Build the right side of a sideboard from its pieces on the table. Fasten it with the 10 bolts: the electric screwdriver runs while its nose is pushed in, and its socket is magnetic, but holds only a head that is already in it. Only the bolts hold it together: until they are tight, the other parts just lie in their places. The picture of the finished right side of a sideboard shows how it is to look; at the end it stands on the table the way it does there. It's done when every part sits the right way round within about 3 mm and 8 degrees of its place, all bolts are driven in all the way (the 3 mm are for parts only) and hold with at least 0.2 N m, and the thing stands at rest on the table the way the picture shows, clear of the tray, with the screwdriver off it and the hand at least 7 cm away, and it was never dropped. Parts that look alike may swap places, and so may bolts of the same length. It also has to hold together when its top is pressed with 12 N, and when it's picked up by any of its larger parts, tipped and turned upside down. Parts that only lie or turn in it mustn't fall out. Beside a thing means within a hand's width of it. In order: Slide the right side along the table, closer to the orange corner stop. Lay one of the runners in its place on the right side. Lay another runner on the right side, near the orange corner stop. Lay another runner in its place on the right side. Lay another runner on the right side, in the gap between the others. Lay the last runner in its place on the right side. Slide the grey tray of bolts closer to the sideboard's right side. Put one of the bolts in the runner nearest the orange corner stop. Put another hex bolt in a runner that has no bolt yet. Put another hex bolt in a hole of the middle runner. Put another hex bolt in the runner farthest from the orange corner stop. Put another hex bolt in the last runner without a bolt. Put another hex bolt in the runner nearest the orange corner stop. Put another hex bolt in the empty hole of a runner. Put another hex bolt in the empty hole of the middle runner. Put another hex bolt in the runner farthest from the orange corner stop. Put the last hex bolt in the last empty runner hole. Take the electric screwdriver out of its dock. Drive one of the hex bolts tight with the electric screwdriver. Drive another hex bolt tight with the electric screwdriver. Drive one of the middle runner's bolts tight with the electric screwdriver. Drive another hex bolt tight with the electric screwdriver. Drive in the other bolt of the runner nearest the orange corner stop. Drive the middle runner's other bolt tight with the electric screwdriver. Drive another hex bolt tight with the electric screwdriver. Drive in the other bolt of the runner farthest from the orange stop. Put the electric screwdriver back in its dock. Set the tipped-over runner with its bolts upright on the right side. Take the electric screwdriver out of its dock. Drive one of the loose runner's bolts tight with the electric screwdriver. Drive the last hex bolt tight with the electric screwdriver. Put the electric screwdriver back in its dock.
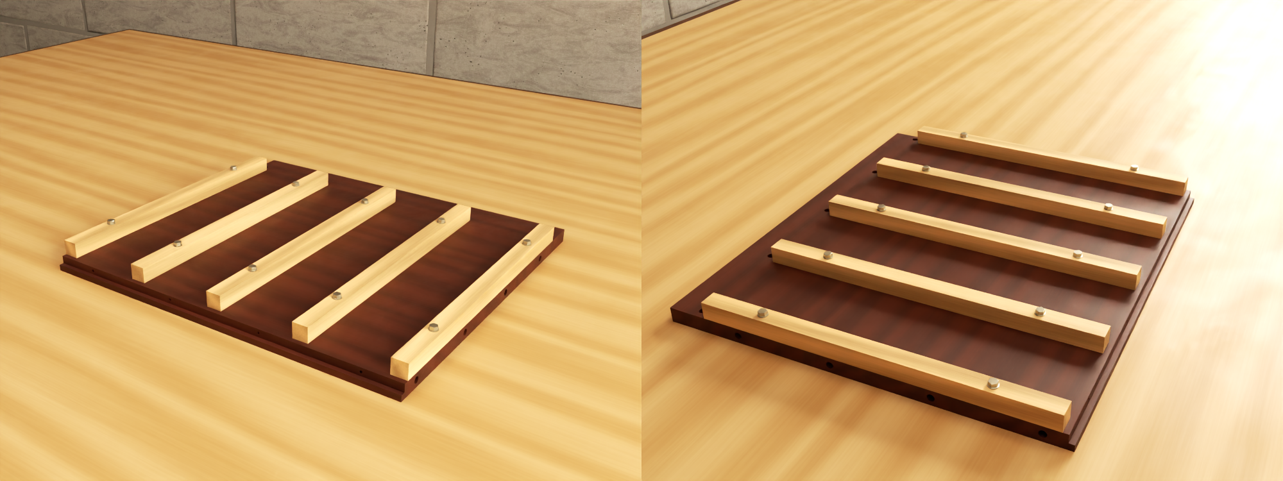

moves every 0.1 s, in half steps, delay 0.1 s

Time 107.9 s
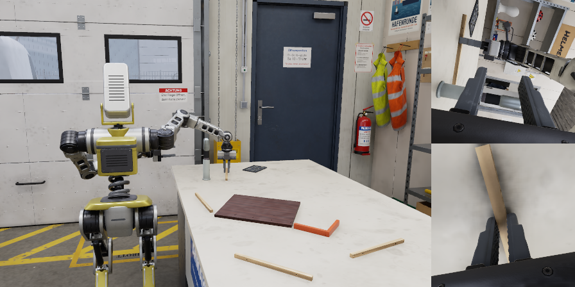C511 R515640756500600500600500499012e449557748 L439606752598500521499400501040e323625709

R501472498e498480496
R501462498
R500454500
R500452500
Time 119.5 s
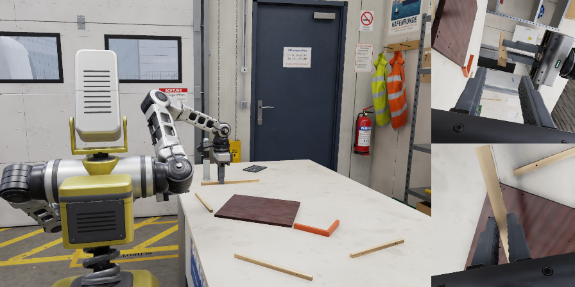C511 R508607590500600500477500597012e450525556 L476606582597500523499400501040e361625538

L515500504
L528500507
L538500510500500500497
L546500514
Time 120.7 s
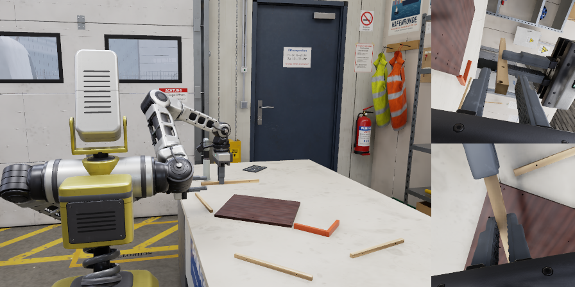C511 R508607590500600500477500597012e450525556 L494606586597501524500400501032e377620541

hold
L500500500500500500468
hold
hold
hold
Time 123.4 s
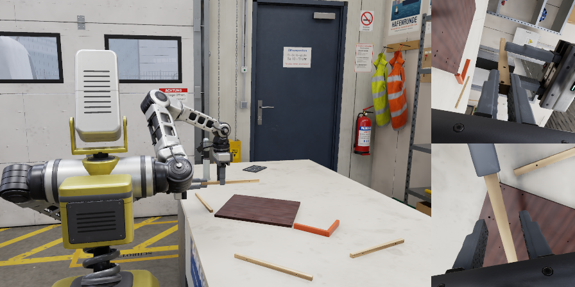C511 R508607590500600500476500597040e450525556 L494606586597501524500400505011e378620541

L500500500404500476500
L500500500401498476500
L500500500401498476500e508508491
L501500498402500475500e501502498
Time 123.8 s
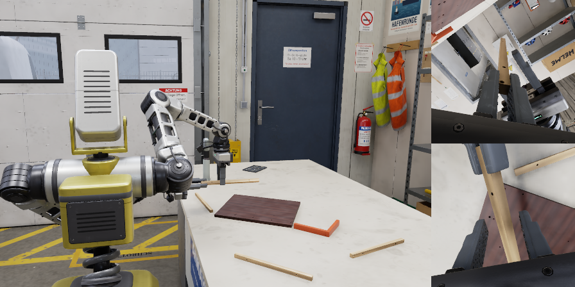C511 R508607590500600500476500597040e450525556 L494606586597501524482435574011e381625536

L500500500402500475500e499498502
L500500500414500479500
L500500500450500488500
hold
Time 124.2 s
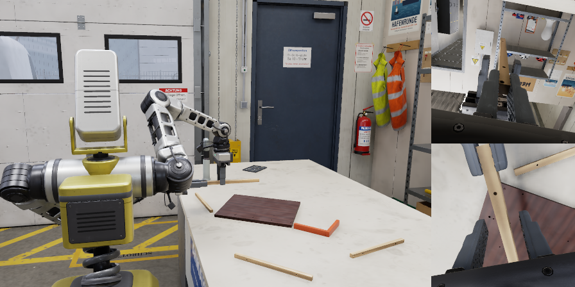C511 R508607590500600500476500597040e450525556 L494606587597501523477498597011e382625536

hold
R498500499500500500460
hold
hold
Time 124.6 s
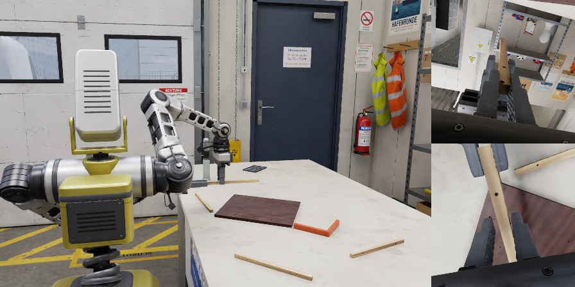C511 R508607590500600500476500597012e450525556 L494606586597501523477500597011e383626535

R500500500
L499500502500498500528
hold
hold
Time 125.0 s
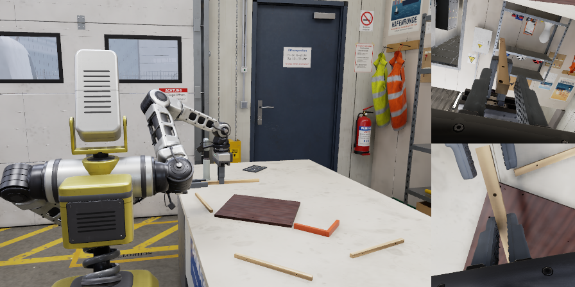C511 R508607590500600500476500597012e450525556 L493606586597501524476501597039e382626535

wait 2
L494500498
L485500496
L468500492
L452500489e454514496
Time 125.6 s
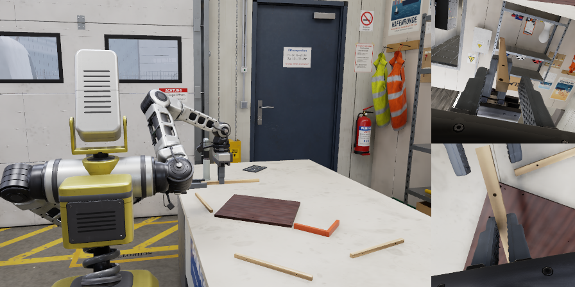C511 R508607589500600500476500597012e450525556 L492606586597501524476500597039e381626535

L443498487
L444498486
L456500488
L471500492
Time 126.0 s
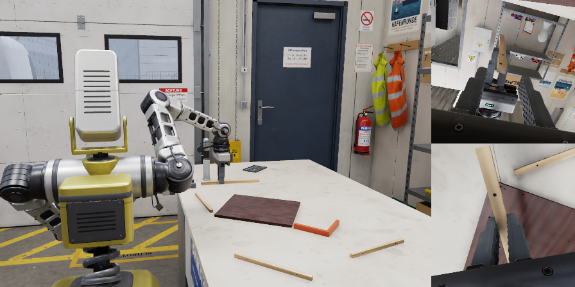C511 R508607590500600500476500597012e450525556 L480606583597501524476500597039e370630533

L485500496
L494500498
hold
hold
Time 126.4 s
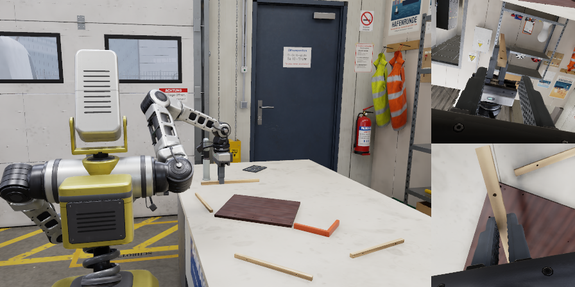C511 R508607590500600500476500597012e450525556 L476606582597501524476500597039e367631532

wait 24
R502500501 L500500500509500502500
R509502505500496500500 L500500500545502511500
R518506512500492500500 L500500500583502521500e473474527
R532510521500486500500e540498517 L499500502596500524500
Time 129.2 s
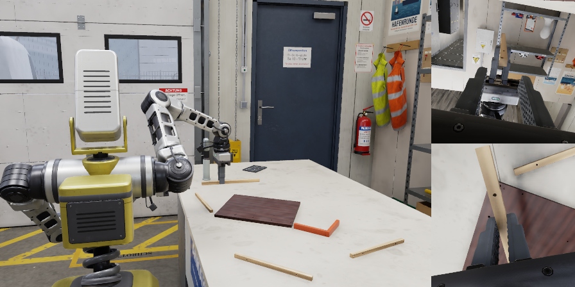C511 R509607590500600500475500597011e451525556 L476606582597501523477485596039e366630533

R544512528502478501500 L500500500599500524500
R556514533503472503500 L500500500599502524500
R562518532502468501500 L500500500598502525500e475458531
R564520529500468500500 L502500501598500525500
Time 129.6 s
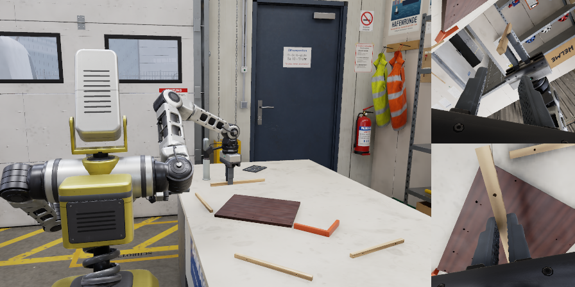C511 R518610596499600501460499592011e462525561 L476606582597500523486420558039e360623539

R564520523502468501500 L500500500590500522500e479454529
R565520515503468500500 L500502500551500513500
R565520506503468500500 L500500500515500504500
R563518495501468498500e551520510
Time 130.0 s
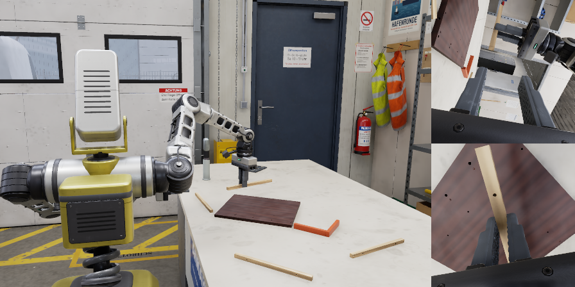C511 R533614601498600501438498579011e478529566 L476606582597501524500400501039e355615544

R563520486501468498500 L500500500500500500500
R560520477501468498500
R561520467500468497500e545512498
R562520458500468497500e540516499
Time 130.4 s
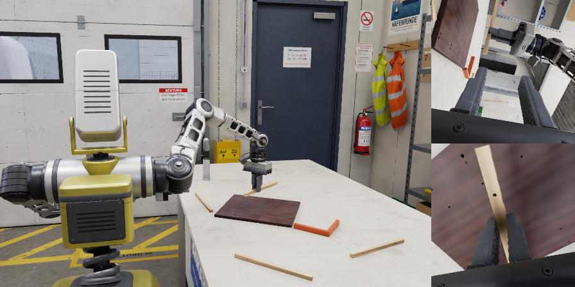C511 R547619598498600501421497561011e490533567 L476606582597501524501400501039e355615544

R561520454500468497500
R554516456500472497500
R544512461500478497500
R531510471498484499500
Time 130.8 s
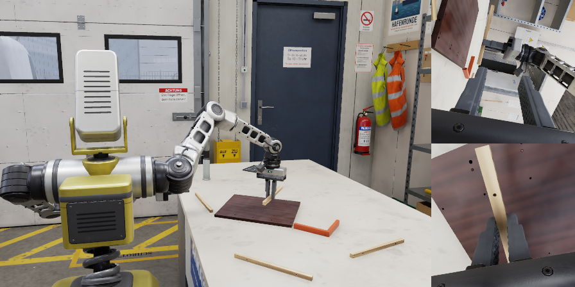C511 R560623588499600501409499540011e500535565 L476606582597501524501400501039e356615544

R519506482498490499500
R509502492
hold
R498500499500500500500
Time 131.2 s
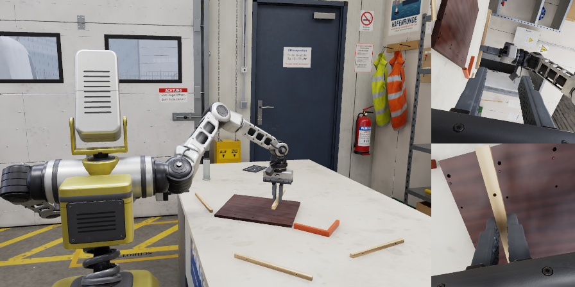C511 R565624584500600500405500533011e503536564 L476606582597501524501400501039e356615544

hold
hold
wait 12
R500504503
R501510508
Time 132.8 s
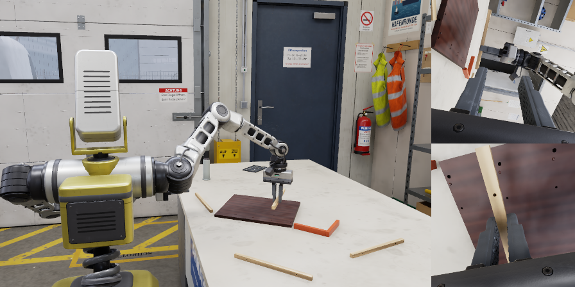C511 R564624584500600500405500533011e503536564 L476606582597501524501400501039e356615544

R500520516
R498530522
R498536524
R500538523
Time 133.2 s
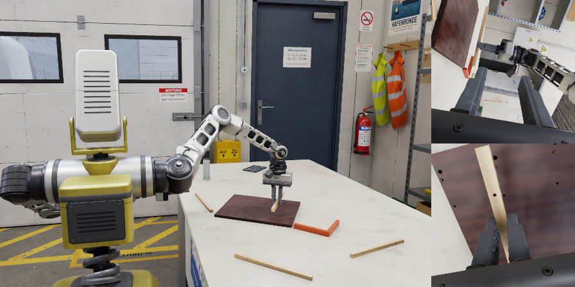C511 R564629587500600500405500533011e504540566 L476606582597501524501400501039e356615544

R500532518
R500524510
R499516504
R500510503
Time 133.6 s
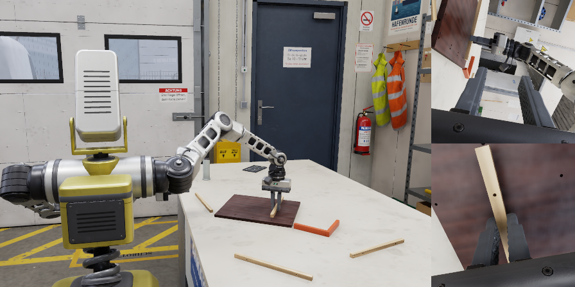C511 R564636591500600500405500533011e506545568 L476606582597501524501400501039e356615544

R500506500
R500504500
hold
R500504500
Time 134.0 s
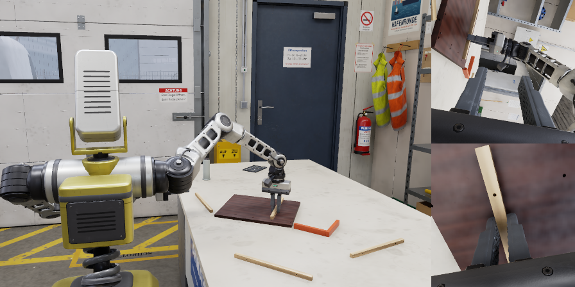C511 R564637591500600500405500533011e506546569 L476606582597501524501400501039e356615544

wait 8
R500504500500500500523
hold
hold
hold
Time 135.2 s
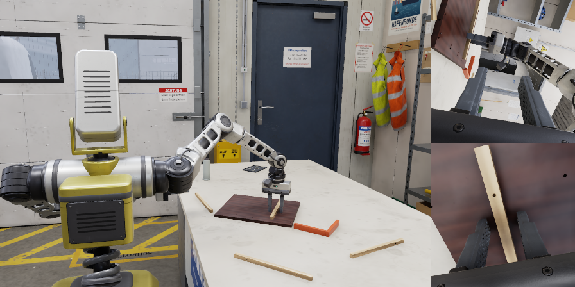C511 R564638591500600500405500533034e506546569 L476606582597501524501400501039e356615544

R500496500
R500488500
R500474497
R499456494
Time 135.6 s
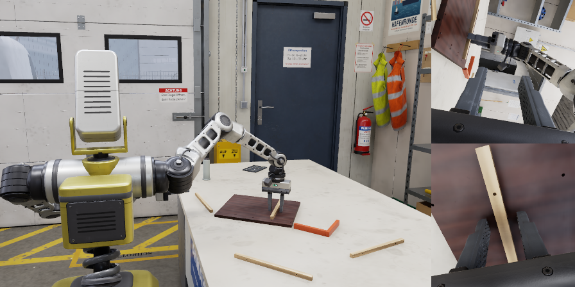C511 R564637591500600500405500533034e506546569 L476606582597501524501400501039e356615544

R498444493500500500503e489466488
R498438493
R498444493500500500507
R498460493
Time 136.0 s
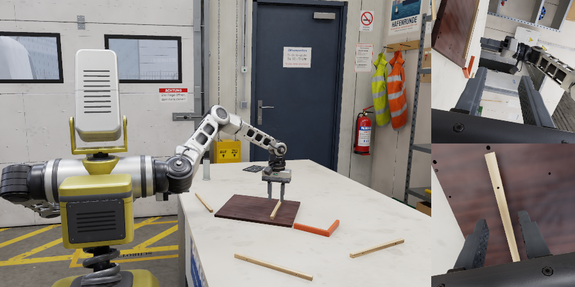C511 R564623589500600500405500533045e503539566 L476606582597501524501400501039e356615544

R498476496
hold
hold
hold
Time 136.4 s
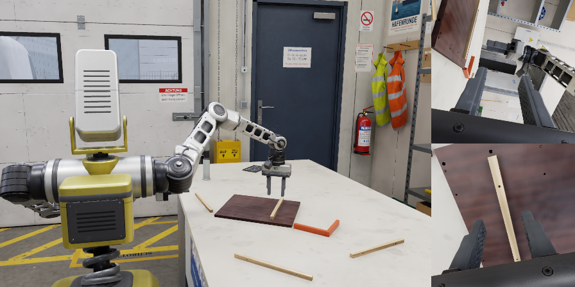C511 R564619589500600500405500533045e501536565 L476606582597501524501400501039e355615544

hold
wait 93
R501498496499504502500
R500496490499510502500
R500496484499518502500e501494496
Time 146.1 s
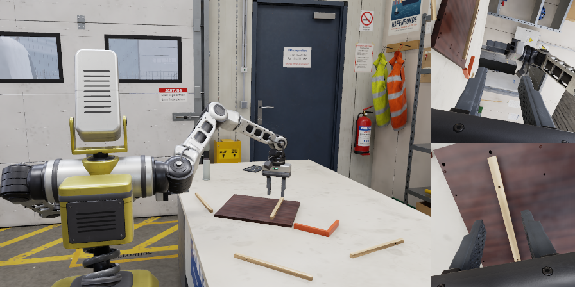C511 R564619588500600500406500534045e501536565 L476606582597501524501400501039e355615544

R501496480497524503500
R500494474497530503500
R500494472497534503500
R501492470496536505500
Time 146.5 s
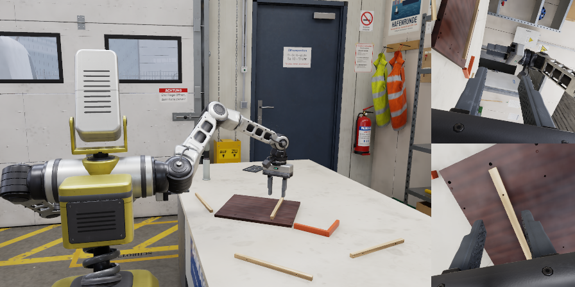C511 R564618584498600499413499550045e501536565 L476606582597501524501400501039e355615544

R501492470496536505500
R501494470496536505500e504496495
R500492472496536505505
R501492470496536505500
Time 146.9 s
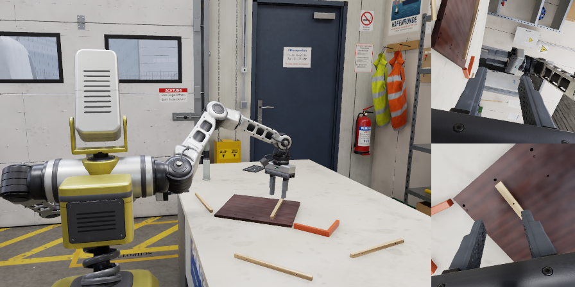C511 R564616577494600497431498572045e501535565 L476606582597501524501400501039e355615544

R501494470497536503500
R501496470496536502500
R503494471495536503500e504500498
R500494472495534503500
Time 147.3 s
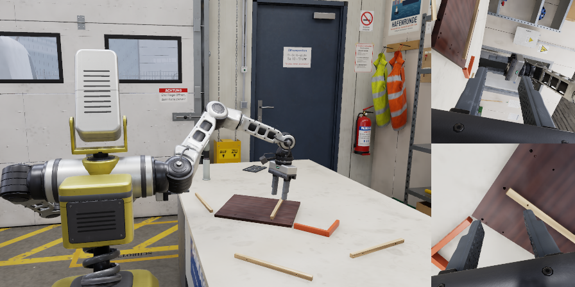C511 R564615570491600497454498589050e502536565 L476606582597501524501400501039e355615544

R501494470496534502500
R500494472496536502500
R500494472495536503504
R501494470495536503500e508502496
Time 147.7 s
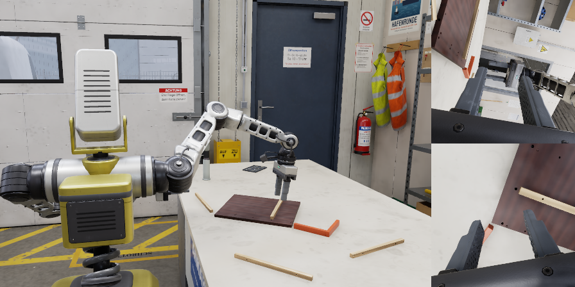C511 R564613564487599497480501598050e502536565 L476606582597501524501400501039e355614544

R503494471495536503500
R503494471496536502500
R501496473494534501500
R501496470493534502500
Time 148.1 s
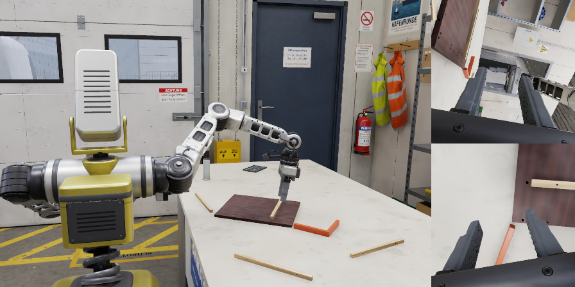C511 R564612558484599497508504600054e504537564 L476606582597501524501400501039e355615544

R501496470495536503500e509502495
R501496470496536502500
R501494470494536501503
R500496472494536501500
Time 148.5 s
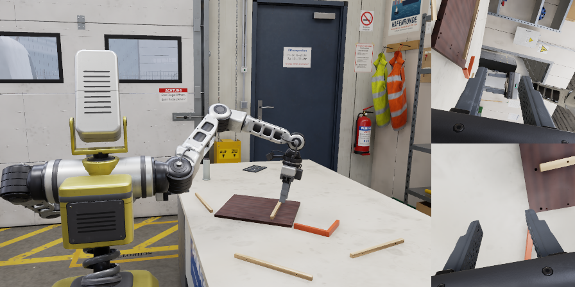C511 R565611551482598498534509593054e506538564 L476606582597501524501400501039e356615544

R501498470494534501500 L500500500
R503498471493534502500
R503498471493536502500e513504497
R503498471494536501500
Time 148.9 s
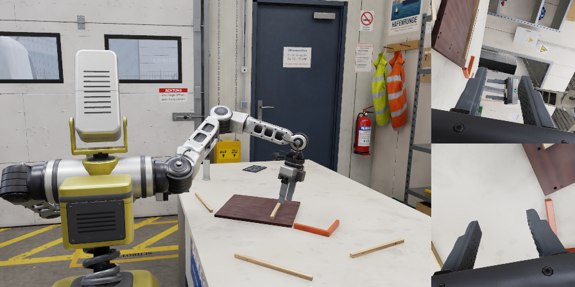C511 R565610544481598498558513580057e508540564 L476606582597501524501400501039e356615544

R501498470494536501500
R501498473494534501500
R501498473494534501503
R501500470494536501500
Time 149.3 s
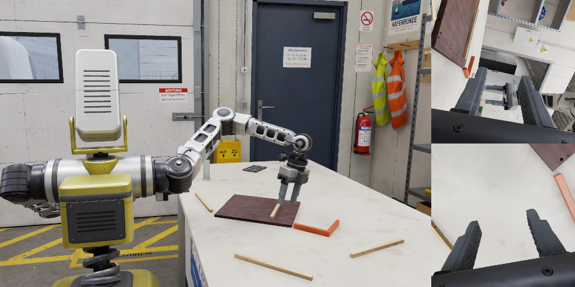C511 R565610538480598499578517560057e510541564 L476606582597501524501400501039e355615544

R501500470493536499500e512506494
R503500471493536499500
R503500471494536501500
R501502470494534501500
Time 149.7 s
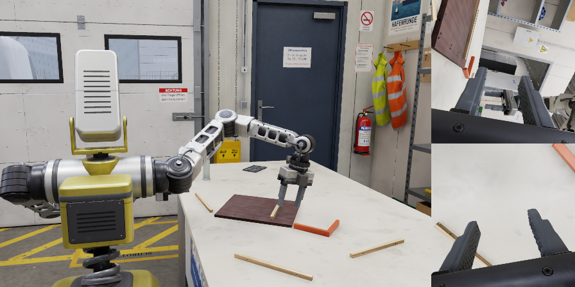C511 R566610531480598500592519535060e513543563 L476606582597501524501400501039e355615544

R501502470494534501500
R503500471494536501500
R503502471493536499504
R501502470493536499500e513506493
